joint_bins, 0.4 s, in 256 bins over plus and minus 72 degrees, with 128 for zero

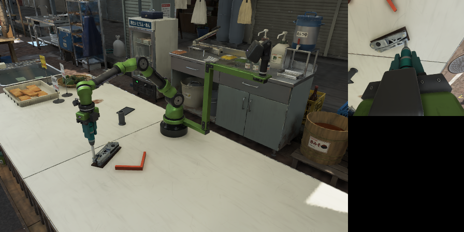R joints 14 38 19 69 -39 89 -130, 514 -26 174, 1 -1 -100, 95 31 1, 31. Camera 954 982 785, -62 -64 -45, -72 69 1

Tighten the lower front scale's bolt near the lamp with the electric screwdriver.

134 117 129 141 131 126 125 0
